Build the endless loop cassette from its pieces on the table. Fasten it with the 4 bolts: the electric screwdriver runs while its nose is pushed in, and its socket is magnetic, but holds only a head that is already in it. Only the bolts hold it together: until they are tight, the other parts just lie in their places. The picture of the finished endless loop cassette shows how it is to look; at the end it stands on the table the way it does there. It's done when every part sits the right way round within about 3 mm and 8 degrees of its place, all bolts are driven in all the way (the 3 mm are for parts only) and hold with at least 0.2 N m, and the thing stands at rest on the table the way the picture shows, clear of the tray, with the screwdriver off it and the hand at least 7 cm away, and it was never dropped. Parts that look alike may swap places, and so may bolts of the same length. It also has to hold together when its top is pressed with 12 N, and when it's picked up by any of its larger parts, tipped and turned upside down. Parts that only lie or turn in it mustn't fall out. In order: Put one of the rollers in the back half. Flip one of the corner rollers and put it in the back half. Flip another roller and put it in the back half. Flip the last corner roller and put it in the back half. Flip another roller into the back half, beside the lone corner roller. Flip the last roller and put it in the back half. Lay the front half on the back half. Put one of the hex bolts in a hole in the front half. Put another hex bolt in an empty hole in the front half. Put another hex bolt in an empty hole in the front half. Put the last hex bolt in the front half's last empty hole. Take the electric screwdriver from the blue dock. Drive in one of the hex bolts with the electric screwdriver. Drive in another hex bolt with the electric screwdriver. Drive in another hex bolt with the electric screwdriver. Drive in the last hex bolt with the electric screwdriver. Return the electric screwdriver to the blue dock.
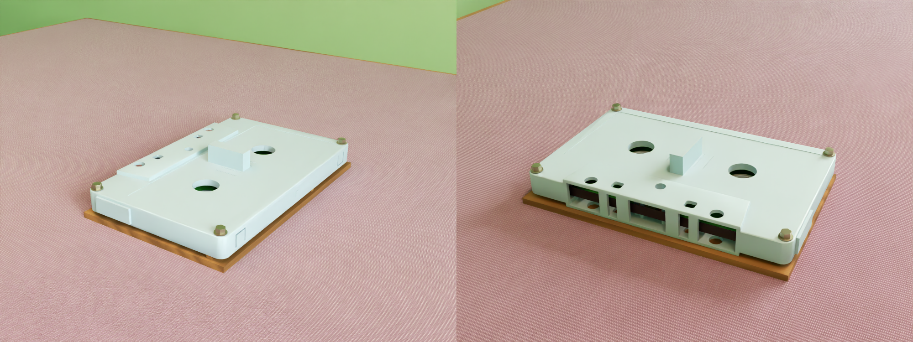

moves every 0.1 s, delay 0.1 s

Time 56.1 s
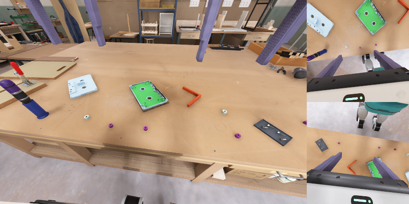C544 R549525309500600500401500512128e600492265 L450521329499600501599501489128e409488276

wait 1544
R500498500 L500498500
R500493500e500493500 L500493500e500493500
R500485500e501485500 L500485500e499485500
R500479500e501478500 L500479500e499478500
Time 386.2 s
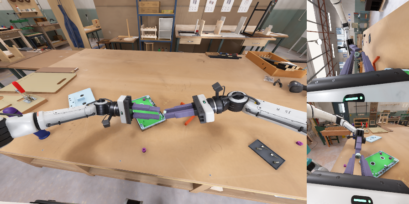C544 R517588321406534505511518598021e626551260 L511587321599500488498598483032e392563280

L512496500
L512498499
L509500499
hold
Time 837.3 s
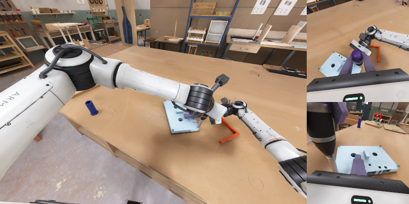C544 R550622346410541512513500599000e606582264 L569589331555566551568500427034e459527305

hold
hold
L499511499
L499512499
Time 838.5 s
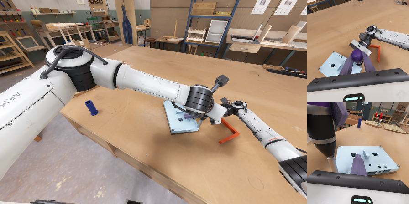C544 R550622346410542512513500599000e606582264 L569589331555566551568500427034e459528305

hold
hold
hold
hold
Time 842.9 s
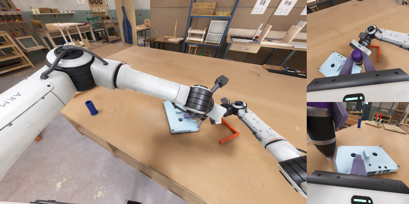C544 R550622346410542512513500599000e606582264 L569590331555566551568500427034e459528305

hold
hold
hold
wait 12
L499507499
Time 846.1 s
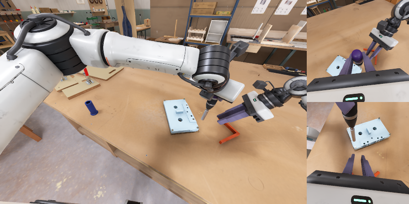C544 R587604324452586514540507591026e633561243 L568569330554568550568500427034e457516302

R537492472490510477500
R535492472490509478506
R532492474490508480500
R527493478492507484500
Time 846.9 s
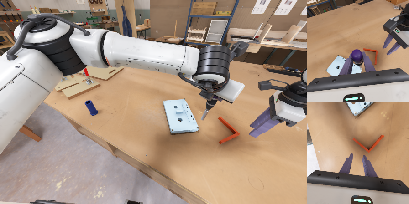C544 R610598307500600500560500580038e637551239 L568569330554568550568500427034e457516302

R500500499500500500500
hold
hold
R499500500500500500497
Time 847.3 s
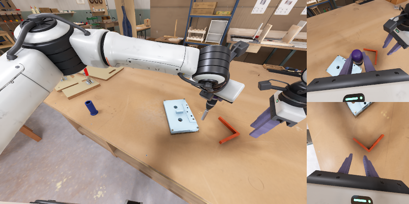C544 R610598307500600500561500579043e637551239 L568569330554568550568500427034e457516302

hold
R500500500
R500500500500499500507
hold
hold
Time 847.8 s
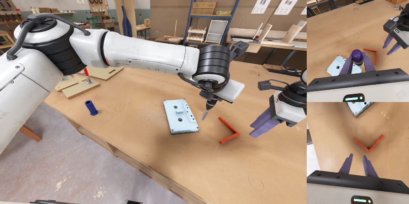C544 R610598307500600500560500580040e637551239 L568569330554568550568500427034e457516302

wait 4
R502500499500501500500 L502499499 B500500493
R507500492500503500500 L508499495500502500500 B500500477
R515500482500505500500 L519499488500505500500 B500500459
R520500476500506501500 L526499483501506500500 B500500449
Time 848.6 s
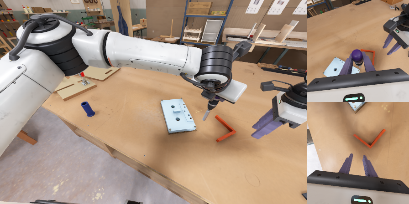C544 R613598303501600499563500577040e638550234 L572569328555568548566500424034e460516301

R517500479500505501500 L522499485501505500500 B500500449
R507500490500502500500 B500500460
R494500506500498500500 L492499505500499499500 B500500478
R484499520500495500500 L478499514500495499500
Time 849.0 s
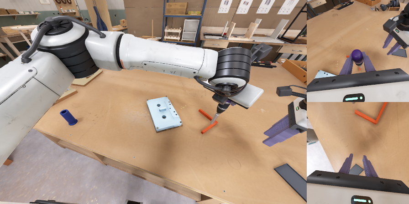C544 R616598299500600500566500575040e639548229 L576569325557568547563501422034e463517301

R480499524499494499500 L474500516499494500500
R484500518499495499500 L481499511499496500500
R492500509 L490499505500498500500
hold
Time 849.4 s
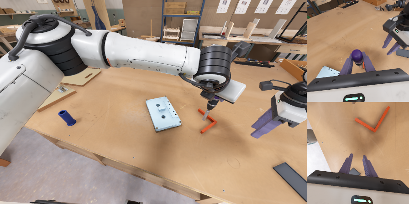C544 R610598306500600499560501580040e637551239 L569569330554568550568500426034e457516302

hold
R500500501 L499499500500499500500
hold
hold
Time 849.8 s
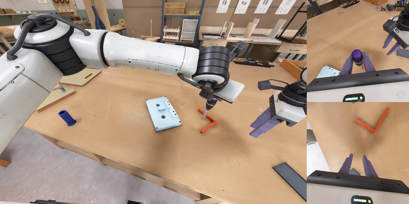C544 R610598307500600499560500580040e636551239 L568569330554568550568500427034e457516302

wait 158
R498500500501500500503 L499498500499500500500
R493499500503499502500 L498494499496500500500
R485499499506499504496 L496487498493500501500
R475499499510499506500 L494479497488501502500
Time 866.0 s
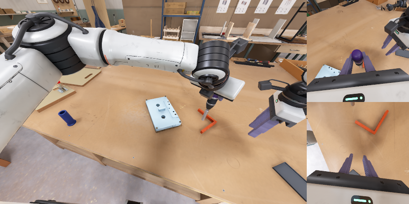C544 R608598307498600503560499580040e637551238 L567567330553570547568497427034e457516302

R468500501513498508490 L491473497484501502500
R465499503514497510500 L488470498483501502500
R465499504515496510497 L484472503483501502500
R465500504515496510500 L477477514485500503500
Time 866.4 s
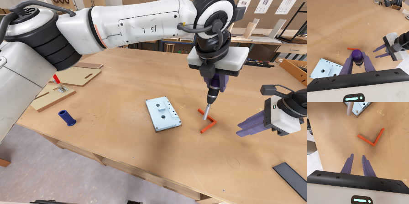C544 R592597308484596524557489581031e640549227 L562555329551582525568480429034e454513302

R465500505515496511497 L471487525489499503500
R465501507514495512500 L470502534497498502500
R466503508514494511497 L474512534503498501500
R467504509514494511500 L481514527505498501500
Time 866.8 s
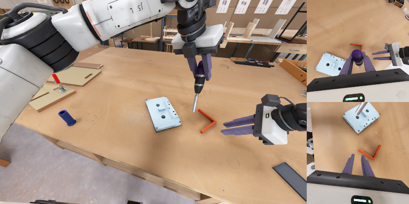C544 R577598310467585542554481582025e641547219 L549554342548585520570477432034e449516303

R470505511513494511497 L486512520505498501500
R473507513512493511500 L488511517505498501500
R477508513511492510500 L487512519506498501500
R483508512508493508500 L484515525508497501500
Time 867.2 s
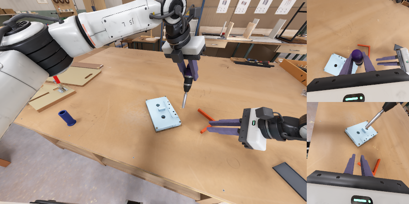C544 R565601315450570551549474583022e641549218 L544560351546584528572484432034e444518304

R488507510505495506500 L482519532509496501500
R491507509504496504500 L480523539510494500500
R491508511504495504495 L479524544511491500500
R486511516505492507500 L480522545510488500500
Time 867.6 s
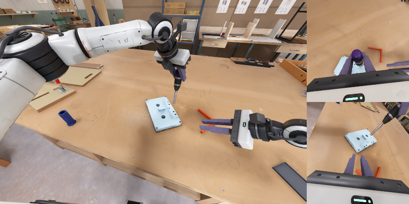C544 R561604319442563552545472585022e640553220 L536569365543580542577493436034e440522304

R481513522505490509490 L483519545509486500500
R477515529503489510500 L487517545509484499500
R473514533500489511488 L489514543508483499500
R470510535495489511500 L492511538506484498500
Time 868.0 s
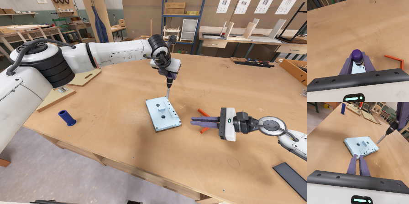C544 R552610330426551544536474590007e635567230 L529577385532572561589500454034e441527305

R469507535491491510493 L494506531505486498500
R466506535489493508500 L496503521503490499500
R464507531489494506500 L498501512502494499500
R464509524491496504500
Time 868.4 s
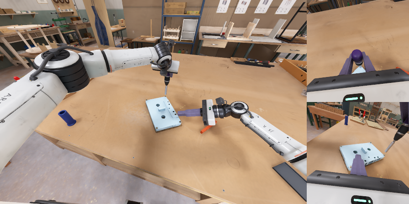C544 R537613345414543526525492596000e618580252 L526581396521568570595500470034e450530306

R469512517494498502500
R479510510
R489507505499500500500
R496504502
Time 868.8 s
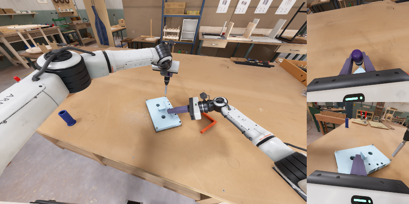C544 R525617351411542519521500598000e604581265 L526581397521568571596500472034e451530306

hold
hold
hold
hold
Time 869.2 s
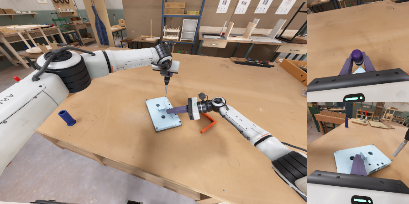C544 R524618351411542519521500598000e603582266 L526581397521568571596500472034e451530306

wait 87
R500502499 L500502500
R500504499 L501504501
R500505500 L501505501
R500505501 L500504500
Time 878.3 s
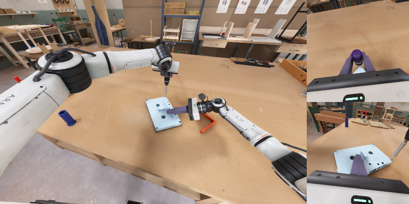C544 R524619351411542519521500598000e603582266 L526582397521568571596500472034e452531306

R499505500 L500505500
R499505500 L500505500
R500505501 L500504500
R500505501 L500504500
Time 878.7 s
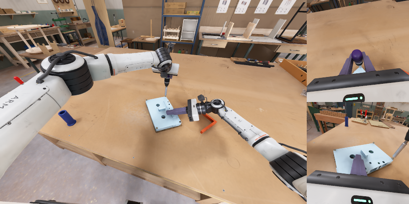C544 R524621351411542519521500598000e601583266 L526585397521568571596500471034e452533306

R500505500 L500505500
R500504500 L500505500
L499504499
R501505499 L499506499
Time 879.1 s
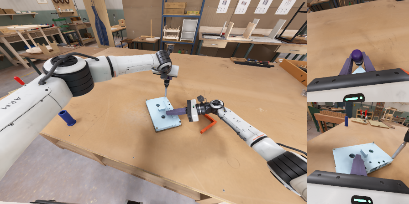C544 R524622352411542519521500598000e601583267 L526586398521568571596500472034e452534306

L499509499499500500500
L499510499
R501505500 L499510499
L500509498
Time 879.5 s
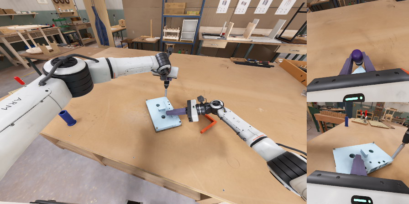C544 R524622352411541519521500598000e601583266 L526588398521567571596500471034e451534306

L500511499
L500511499
L500511499
hold
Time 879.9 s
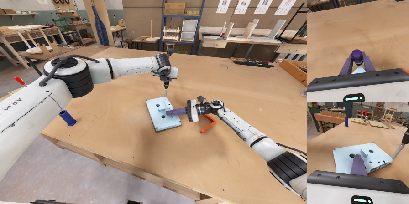C544 R524622352411541519521500598000e601583267 L526588398521567571596500472034e451535307

L499511499
hold
hold
hold
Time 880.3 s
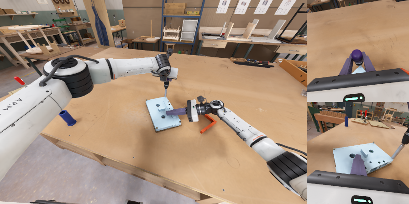C544 R524622352411541519521500598000e601583267 L526589398521567571596500472034e451535307

L500511499
hold
L500511499
hold
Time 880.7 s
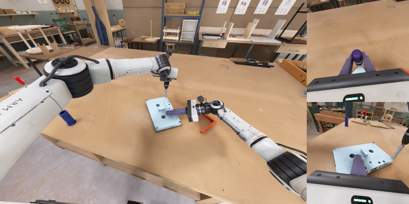C544 R524622352411541519521500598000e601583267 L526589398521567571596500472034e451535307

L500511499
hold
L500512499
hold
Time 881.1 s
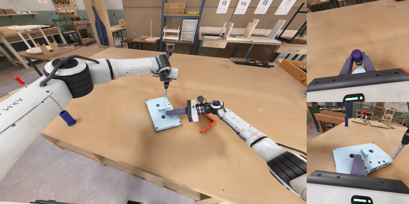C544 R524622352411541519521500598000e601583267 L526589398521567571596500472034e451535307

L500512499
hold
L500513499
hold
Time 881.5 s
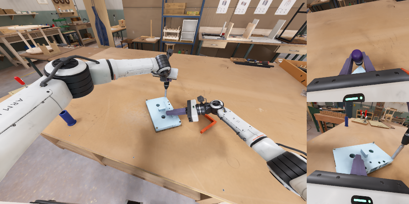C544 R524622352411541519521500598000e601583267 L526589398521567571596500472034e451535307

hold
hold
hold
L500513499
